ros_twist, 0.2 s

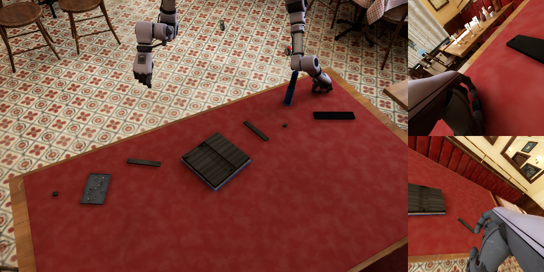R 441 -290 273, 1 -1 -100, 100 0 1, 16, tips 15 25 108, 23 68 109, 5 43 74, -11 40 66, -27 37 60. L 140 572 0, 0 -1 -100, 18 -98 1, 14, tips 15 -26 109, 23 -67 109, 5 -44 75, -11 -40 66, -27 -38 60. Base. Camera 1492 23 1205, -64 -4 -77, -7 100 0

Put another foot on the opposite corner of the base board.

right_twist: {linear: {x: 0.000, y: 0.000, z: 0.000}, angular: {x: 0.00, y: 0.00, z: 0.00}}
right_gripper: {position: 0.016}
right_thumb: {thumb_x: 0.000, thumb_y: 0.000, thumb_z: 0.000}
right_index: {index_x: 0.000, index_y: 0.000, index_z: 0.000}
right_middle: {middle_x: 0.000, middle_y: 0.000, middle_z: 0.000}
right_ring: {ring_x: 0.000, ring_y: 0.000, ring_z: 0.000}
right_little: {little_x: 0.000, little_y: 0.000, little_z: 0.000}
left_twist: {linear: {x: 0.000, y: 0.000, z: -0.014}, angular: {x: 0.00, y: 0.00, z: 0.00}}
left_gripper: {position: 0.014}
left_thumb: {thumb_x: 0.000, thumb_y: 0.000, thumb_z: 0.000}
left_index: {index_x: 0.000, index_y: 0.000, index_z: 0.000}
left_middle: {middle_x: 0.000, middle_y: 0.000, middle_z: 0.000}
left_ring: {ring_x: 0.000, ring_y: 0.000, ring_z: 0.000}
left_little: {little_x: 0.000, little_y: 0.000, little_z: 0.000}
cmd_vel: {linear: {x: 0.000, y: 0.000}, angular: {z: 0.00}}
